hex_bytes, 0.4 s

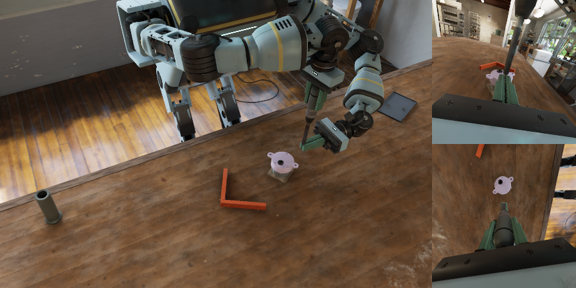R 276 706 850, 0 100 0, -59 0 81, 30. L 281 883 852, -90 4 -44, -44 0 90, 2. Base. Camera 1727, 1 72 70, 100 -1 0

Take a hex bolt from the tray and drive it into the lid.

800800800800800800FEF86C8007F3800800800F81800800800
